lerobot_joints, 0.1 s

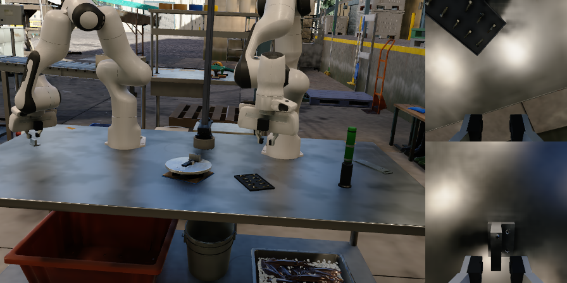R joints -15 29 -44 152 67 8 8, 140 -749 808, -13 -16 -98, -77 63 0, 24. L joints 74 7 -60 138 9 39 -17, 539 248 950, 0 0 -100, 40 92 0, 25. Camera 1883 149 1309, -96 -6 -27, -7 100 4
{"right_j1.pos": -15.3, "right_j2.pos": 28.6, "right_j3.pos": -43.6, "right_j4.pos": 151.8, "right_j5.pos": 67.1, "right_j6.pos": 8.4, "right_j7.pos": 7.7, "right_grip.pos": 31, "left_j1.pos": 73.9, "left_j2.pos": 6.6, "left_j3.pos": -60.4, "left_j4.pos": 137.9, "left_j5.pos": 9.0, "left_j6.pos": 39.3, "left_j7.pos": -17.0, "left_grip.pos": 31}

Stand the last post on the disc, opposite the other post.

{"right_j1.pos": -18.3, "right_j2.pos": 30.2, "right_j3.pos": -40.3, "right_j4.pos": 150.4, "right_j5.pos": 69.9, "right_j6.pos": 7.6, "right_j7.pos": 5.4, "right_grip.pos": 31, "left_j1.pos": 73.9, "left_j2.pos": 6.6, "left_j3.pos": -60.4, "left_j4.pos": 137.9, "left_j5.pos": 9.0, "left_j6.pos": 39.3, "left_j7.pos": -17.0, "left_grip.pos": 31}
